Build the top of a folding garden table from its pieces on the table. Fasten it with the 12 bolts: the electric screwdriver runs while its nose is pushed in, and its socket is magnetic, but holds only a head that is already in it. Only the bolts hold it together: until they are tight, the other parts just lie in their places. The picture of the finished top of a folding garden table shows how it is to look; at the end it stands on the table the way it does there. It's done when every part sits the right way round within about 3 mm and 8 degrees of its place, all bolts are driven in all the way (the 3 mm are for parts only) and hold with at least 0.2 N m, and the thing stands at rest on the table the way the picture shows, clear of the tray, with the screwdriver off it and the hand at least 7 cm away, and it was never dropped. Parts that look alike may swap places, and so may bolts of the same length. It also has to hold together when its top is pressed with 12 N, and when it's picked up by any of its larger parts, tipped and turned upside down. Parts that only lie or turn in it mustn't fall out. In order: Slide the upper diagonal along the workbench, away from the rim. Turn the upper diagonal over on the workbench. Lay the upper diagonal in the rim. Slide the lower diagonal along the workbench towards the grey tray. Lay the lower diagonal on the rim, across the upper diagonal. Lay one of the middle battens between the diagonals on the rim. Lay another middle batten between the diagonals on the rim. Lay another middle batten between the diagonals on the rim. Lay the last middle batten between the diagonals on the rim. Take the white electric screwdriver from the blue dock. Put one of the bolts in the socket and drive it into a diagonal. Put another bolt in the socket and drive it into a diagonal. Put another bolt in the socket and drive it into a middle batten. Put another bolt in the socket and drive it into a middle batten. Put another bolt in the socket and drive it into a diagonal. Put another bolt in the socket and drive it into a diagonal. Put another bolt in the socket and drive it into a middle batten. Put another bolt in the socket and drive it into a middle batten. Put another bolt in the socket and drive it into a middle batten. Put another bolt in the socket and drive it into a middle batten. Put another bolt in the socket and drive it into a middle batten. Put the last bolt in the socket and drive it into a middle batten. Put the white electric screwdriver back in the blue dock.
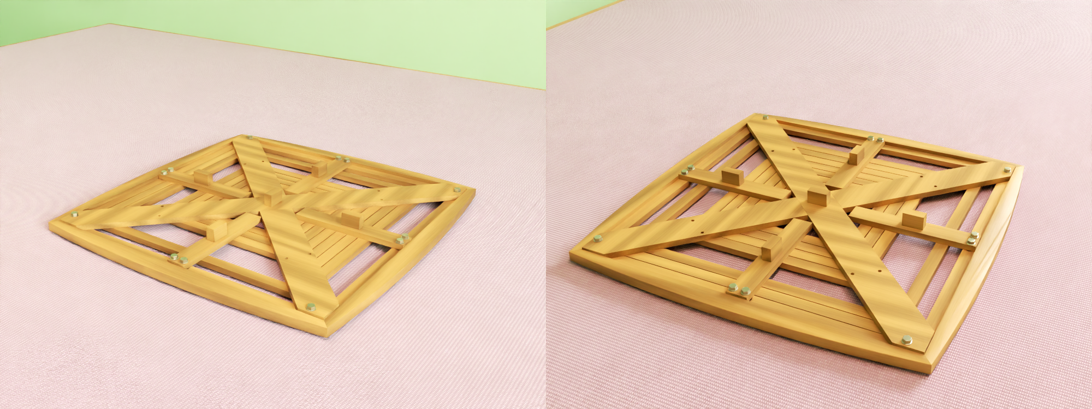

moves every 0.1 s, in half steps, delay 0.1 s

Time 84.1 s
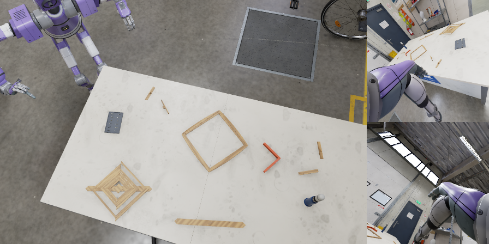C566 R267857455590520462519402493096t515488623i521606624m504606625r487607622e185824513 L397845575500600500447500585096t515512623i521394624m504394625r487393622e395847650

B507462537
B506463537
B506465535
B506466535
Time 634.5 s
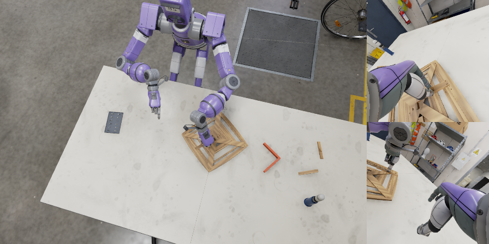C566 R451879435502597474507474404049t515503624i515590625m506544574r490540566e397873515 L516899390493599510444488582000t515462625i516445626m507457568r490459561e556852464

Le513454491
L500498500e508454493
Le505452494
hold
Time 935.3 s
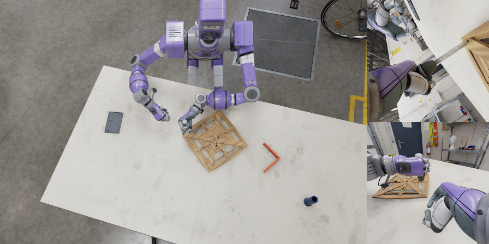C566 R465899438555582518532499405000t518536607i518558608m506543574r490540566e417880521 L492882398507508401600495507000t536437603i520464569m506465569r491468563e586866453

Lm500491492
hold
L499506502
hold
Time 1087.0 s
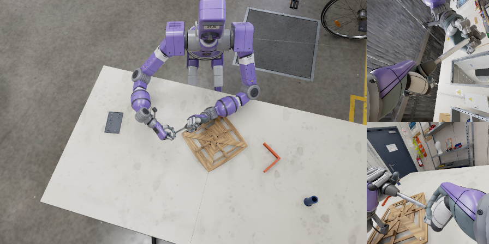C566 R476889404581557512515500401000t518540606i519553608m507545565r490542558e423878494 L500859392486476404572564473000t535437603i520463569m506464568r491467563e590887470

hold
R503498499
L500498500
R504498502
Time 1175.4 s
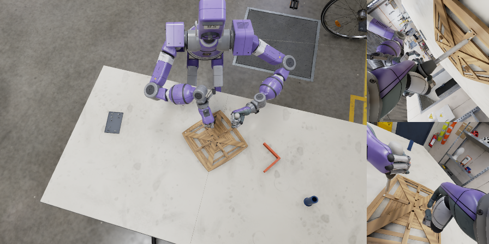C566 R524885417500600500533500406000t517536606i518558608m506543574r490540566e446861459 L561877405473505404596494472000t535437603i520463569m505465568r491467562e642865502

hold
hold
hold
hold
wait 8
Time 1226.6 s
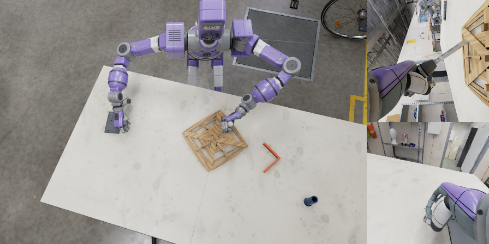C566 R404908420541589481468494405000t518541605i520553607m507545563r490543556e403854524 L547872393490539409595530502000t535437603i520463569m506464568r491467562e635830472

R585482479493482481500 L464476505498478514500
R581482479495482482500 L465476503496478513500
R585482476498482481500 L464476505495478515500
R585482474498482481500 L463476502495478515500
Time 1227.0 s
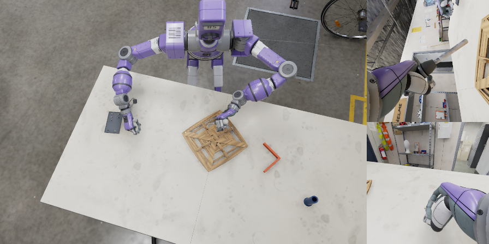C566 R422904415554583484480494402000t518541605i520553607m507545563r490543556e405859521 L541867394500536407590540516000t535437603i520463569m506464568r491467562e629829466

R586482477498482481500 L463476504493478514500
R584480478500482482500 L463474504494478513500
R586478477501482480500 L462476506494478513500e441512461
R585478476502482481500 L463478504493478514500
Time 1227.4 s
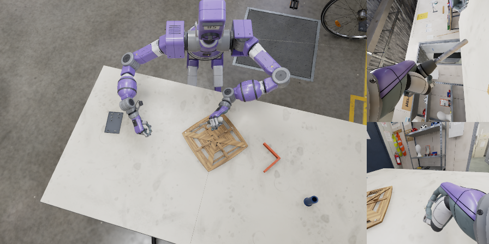C566 R443899410567574492494495400000t518541605i520553607m507545563r490543556e410868511 L532861395513533406581551529000t535437603i520463569m506464568r491467562e616833456

R583480480502482481500 L465478503491478514500
R582480481504482482500 L467478504492478512500m499492491
R585480480504482482500 L466476506492480512500e436512472
R577482482505484485500 L471480506493482510500
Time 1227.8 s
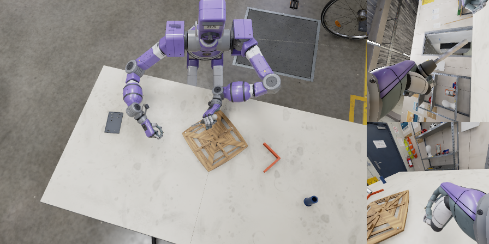C566 R459895406576565502505497400000t518541605i520553607m507545563r490543556e414872503 L527857395523529407572559537000t535437603i520463569m505464568r491467562e606836451

R567484485506486487500 L476484504494486508500
R548488487504490491500t501503499 L484488501496490505500
R523494493 L493494501496494503500
R507498499 L497498501499498502500
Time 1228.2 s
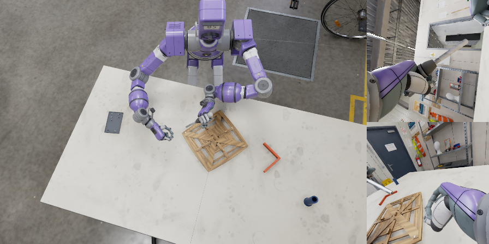C566 R474891403581558513516500401000t518541605i520553607m507545563r490543556e421876493 L522853396532526409564565541000t535437603i520463569m505464568r491467562e596838447

Lm500491492
hold
hold
hold
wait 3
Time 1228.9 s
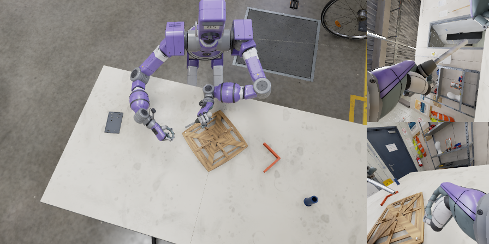C566 R474891403581558512515500401000t518541605i520553607m507545563r490543556e421876494 L522854396532526409563566541000t535437603i520463569m506464568r491467562e595839447

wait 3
Lm501491492
hold
hold
Li501491487
Rt500504498
hold
Lm499491492
Lr499491493
hold
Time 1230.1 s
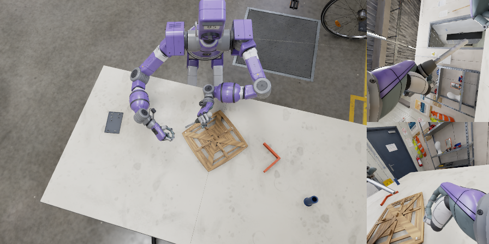C566 R474891403581558512515500401000t518541605i520554607m507545563r490543556e421876494 L522854396532526409563566541000t535437603i520463568m505464568r491467562e595839447

hold
L493508501504498502500i502491488
L480522499505496503500
L465536499508494502500e452522493
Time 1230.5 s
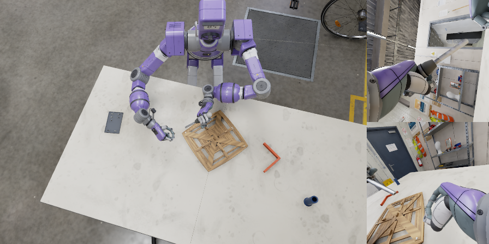C566 R474891403581558512515500401000t518541605i520554607m507545563r490543556e421876494 L520856396533528410562565543000t535437603i520463569m505464568r491467562e593840446

L455546496510492502500
L455544496508492502500
L462538495
L471526495502498501500
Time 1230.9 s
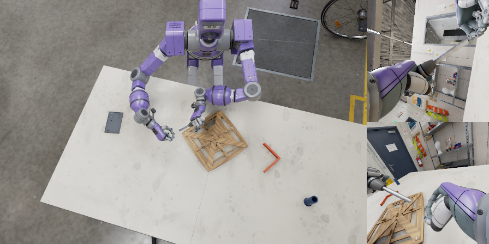C566 R474891403581558512515500401000t518541605i520554607m507545563r490543556e421875494 L511865396537532413560563549000t535437603i520463569m505464568r491467562e582846445

Ri500497499 L475522497e471510500
Rt501503498 L481516498
hold
Li501490488m501492492r500492492
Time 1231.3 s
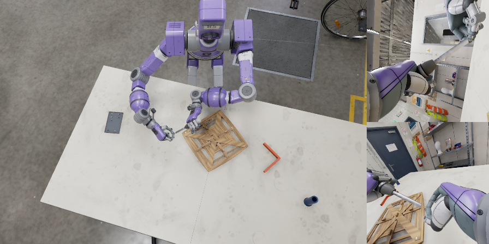C566 R474891403581558512515500401000t518541605i519554607m507545563r490543556e421875494 L508868395538532413559563549000t535437603i520463569m505464568r491467562e577848445

hold
hold
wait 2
Rt500504498
Lm499491492
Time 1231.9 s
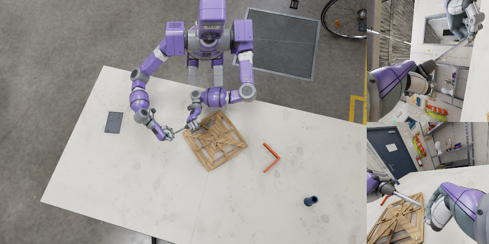C566 R474891403581558512515500401000t519541606i519553607m507545563r490543556e421875494 L508868395538532413559563549000t535437603i520463569m506464568r491467562e578848445

hold
Lr499492493
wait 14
Lm500492492
hold
hold
hold
hold
R500498500t500503498
R504494502
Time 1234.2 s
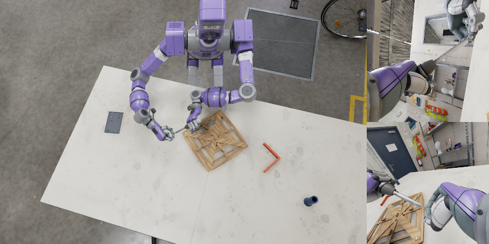C566 R474891403581558512515500401000t518541606i519553607m507545563r490543556e421875494 L508868395538532413559563549000t535437603i520463569m505464568r491467562e578848445

R508492502m500500501 Li501490489
R508492502r500500501
R508492502
R504494500m500500501r500499501
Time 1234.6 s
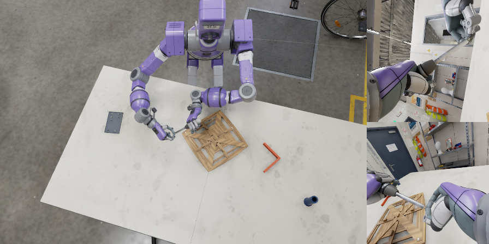C566 R475889403581558512515500401000t518541606i519553607m507545563r490543557e421875494 L508868395538532413559563549000t535437603i520463569m505464568r491467562e578848445

R504498497 Lm501491492
R502500496501500498500 Lr499492492
Rt500502499m500500501
R501500503i500498499r500500501
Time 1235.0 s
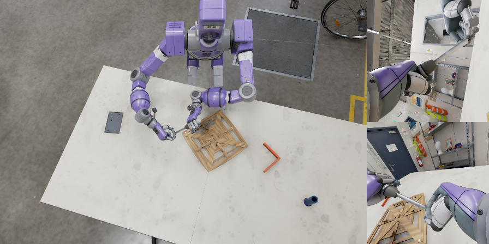C566 R476889403581557513515500401000t518541606i519553607m507545564r490542557e421875493 L508868395538532413559563549000t535437603i520463569m506464568r491467562e578848445

Lm500492492
R500500504 Li501491488
hold
R499498502
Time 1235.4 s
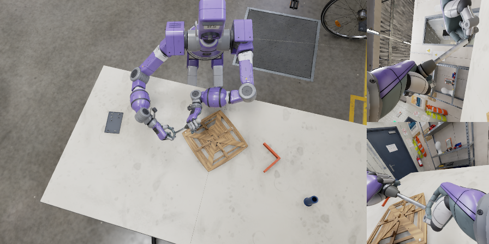C566 R476889404581557513515500401000t518541606i519554607m507545565r490542558e421875494 L508868395537532413560563549000t535437603i520463569m506464568r491467562e578848445

Lm499492492
R499498497
R501498498
Rt500503498
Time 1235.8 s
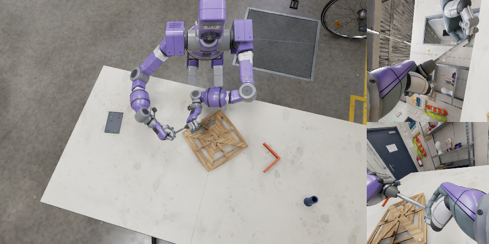C566 R476889403581557513515500401000t518540606i519554607m507545565r490542558e421875493 L508868395537533413559564549000t535437603i520463569m505464568r491467562e578848445

R502498501
Ri500497498
R502498501
R500502500
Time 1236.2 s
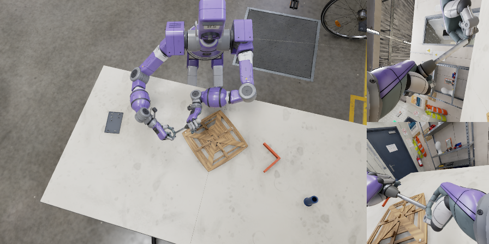C566 R476889403581557513515500401000t518541606i519554607m507545565r490542558e421875493 L508868395537533413559564549000t535437603i520463569m505464568r491467562e578848445

R496506500
R492508498
R489508499
R489510499
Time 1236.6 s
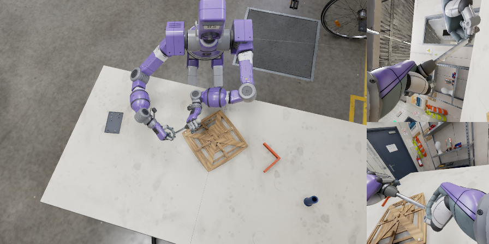C566 R475890403581557513515500401000t518541606i519553607m507545565r490542558e421875494 L508868395538532413559564549000t535437603i520463569m505464568r491467562e577848445

R491510500
Rt500502499i500498499 Lm500492492r500492492
R500502500
hold
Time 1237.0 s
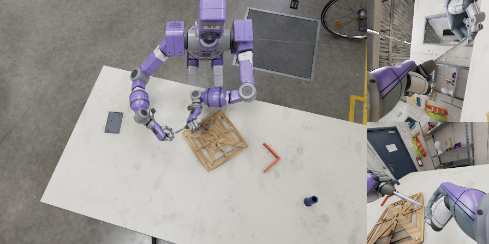C566 R474891403581557513515500401000t518541605i519552606m507545565r490542558e421876494 L508868395538532413559563549000t535437603i520463569m505464568r491467562e578848445

R500500500
hold
hold
Li502491488
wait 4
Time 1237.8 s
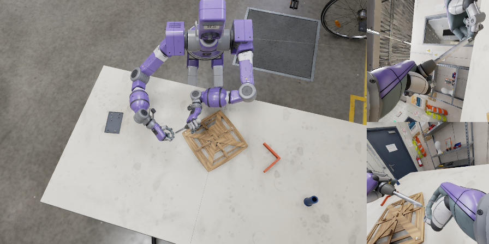C566 R474891403581557513515500401000t518541605i519552606m507545565r490542558e421876494 L508868395538532413559563549000t535437603i520463569m505464568r491467562e578848445

Li501491488
Lr499492493
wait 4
Lm501492492
hold
hold
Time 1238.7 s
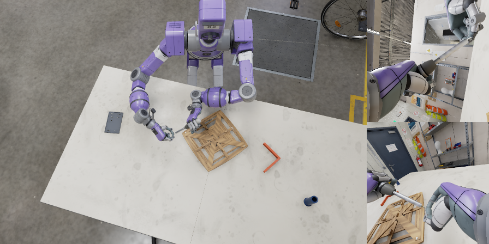C566 R474891403581557513515500401000t518541605i519552606m507545565r490542558e421876494 L508868395538532413559563549000t535437603i520463569m506464568r491467562e578848445

hold
Lm500492492
hold
hold
Li501491488m499492492
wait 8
Lr499492492
hold
hold
hold
hold
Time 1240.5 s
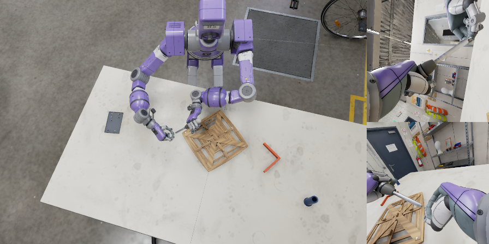C566 R474891403581557513515500401000t518541605i519552606m507545565r490542558e421876494 L508868395538532413559563549000t535437603i520463569m505464568r491467562e578848445

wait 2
L504498502
Rt499500500i500501500m500500502r500499502 L513490506501504498500
Rt500497501i500503501m500497505r500499505 L523482513502510496500
R497506501500498500500t499495501i499505501m500499504r500498507 L525486521502520492500
R499510502499494502500t500495501i499504501m500498505r500499506 L522496528502526487500m500491492
